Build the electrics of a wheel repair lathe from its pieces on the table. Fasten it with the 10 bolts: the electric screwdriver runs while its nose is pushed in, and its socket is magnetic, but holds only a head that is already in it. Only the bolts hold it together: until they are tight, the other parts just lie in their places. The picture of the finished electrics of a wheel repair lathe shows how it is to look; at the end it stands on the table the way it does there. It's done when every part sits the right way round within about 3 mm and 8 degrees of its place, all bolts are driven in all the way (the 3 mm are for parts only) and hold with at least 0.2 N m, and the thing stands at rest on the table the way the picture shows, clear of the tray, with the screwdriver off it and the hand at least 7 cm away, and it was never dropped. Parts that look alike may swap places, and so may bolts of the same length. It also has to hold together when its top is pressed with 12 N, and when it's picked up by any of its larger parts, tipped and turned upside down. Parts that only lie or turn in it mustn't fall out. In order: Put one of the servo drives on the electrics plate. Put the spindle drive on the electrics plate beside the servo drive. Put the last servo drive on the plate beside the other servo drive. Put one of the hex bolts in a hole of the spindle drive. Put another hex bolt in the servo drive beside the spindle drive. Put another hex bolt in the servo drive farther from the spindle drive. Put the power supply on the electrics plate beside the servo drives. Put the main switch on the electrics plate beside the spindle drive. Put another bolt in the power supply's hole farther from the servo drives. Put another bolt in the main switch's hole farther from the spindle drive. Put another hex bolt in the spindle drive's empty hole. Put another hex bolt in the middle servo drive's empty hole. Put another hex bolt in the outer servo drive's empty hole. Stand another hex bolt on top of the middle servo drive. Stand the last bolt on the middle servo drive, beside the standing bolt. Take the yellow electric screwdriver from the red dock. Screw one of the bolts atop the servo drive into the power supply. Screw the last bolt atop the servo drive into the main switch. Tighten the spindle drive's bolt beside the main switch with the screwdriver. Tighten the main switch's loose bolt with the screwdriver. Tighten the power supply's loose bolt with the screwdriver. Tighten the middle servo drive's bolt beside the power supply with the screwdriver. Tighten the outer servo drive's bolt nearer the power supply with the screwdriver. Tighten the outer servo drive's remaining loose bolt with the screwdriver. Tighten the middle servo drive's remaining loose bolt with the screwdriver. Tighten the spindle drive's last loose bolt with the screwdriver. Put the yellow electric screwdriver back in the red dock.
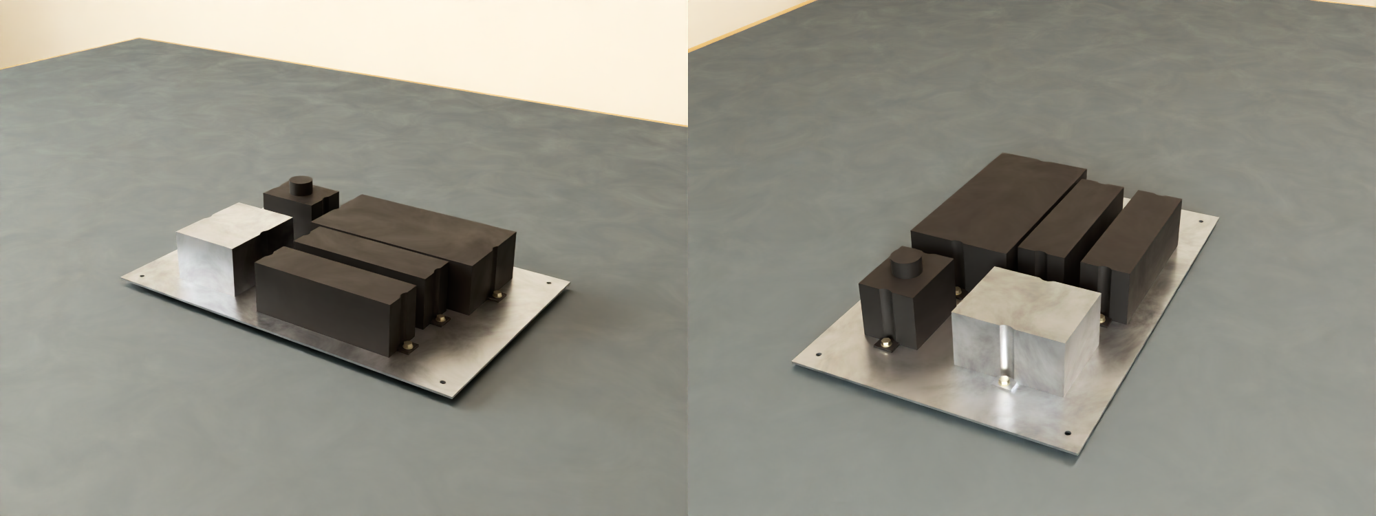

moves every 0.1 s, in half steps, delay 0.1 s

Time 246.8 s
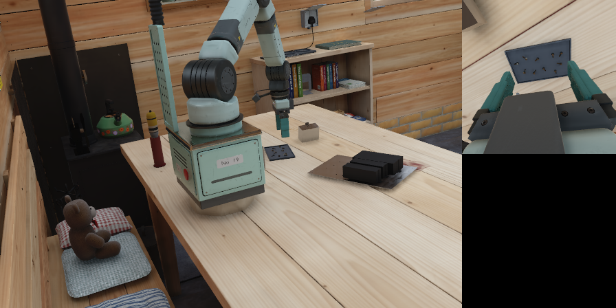C519 R531637691499600500506500400094e513509653

R497510490487530538460
R497510490488536548460
R496508491494538552460e599556456
R496508493504540554469
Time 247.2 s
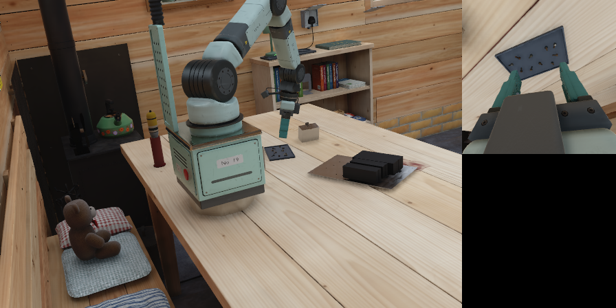C519 R530639689472596494487490401061e526517649

R498508496512542552500
R498508501520542548500
R501508502524546544500
R504508503529546537500
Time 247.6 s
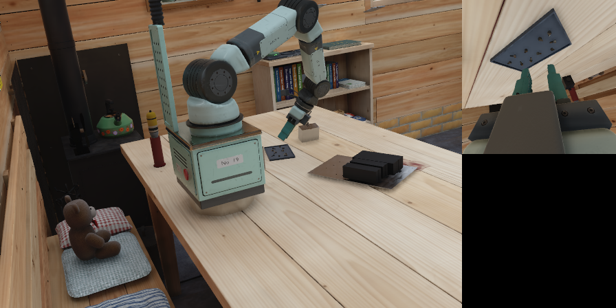C519 R530641688439578515462487408030e547530635

R506510504536548531500
R508508503534546523500
R507506501529540514500
R506510499521530507500
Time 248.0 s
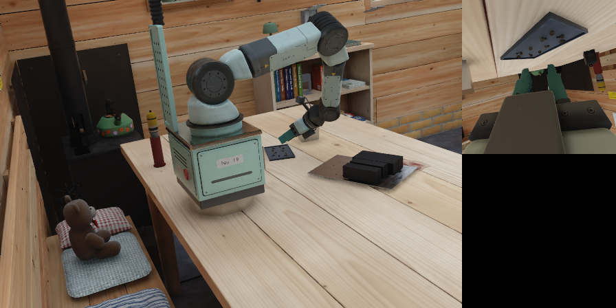C519 R531643689435554553434495425030e562544611

R504520500511518504500
R502520499
R500512500503502501500
hold
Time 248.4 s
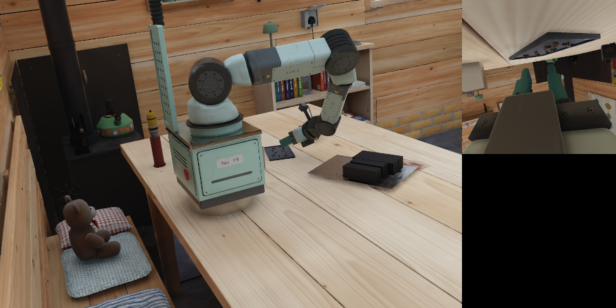C519 R532646689442546567424499435030e566555599

R499500498
hold
hold
hold
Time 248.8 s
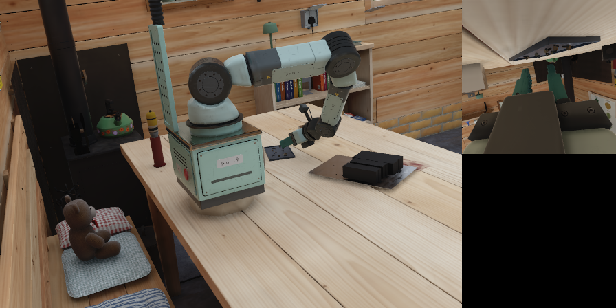C519 R532647688442545568424500435030e566556598

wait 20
R500500500500500500482
R497502504
R496504506
R495506507499498498500
R495508507
